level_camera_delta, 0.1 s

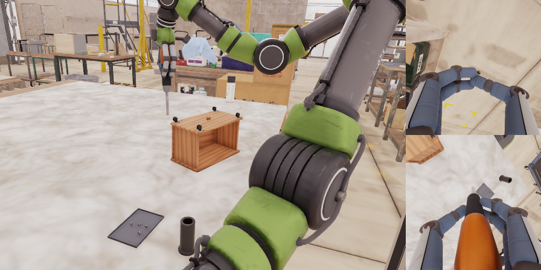R -115 151 953, 4 97 -26, 43 -25 -87, 18, tips 0 -18 144, 12 19 146, -12 16 146. L -103 511 41, 0 100 0, 2 0 -100, 0, tips 0 4 128, 12 -3 130, -12 -4 130. Base. Camera 565, 1 35 94, 100 -4 0

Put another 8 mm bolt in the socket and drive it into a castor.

R500499498500500500485t500520491i500481492m500484493 L500500499500500500500t500498499i500502499m500502499 B500500500
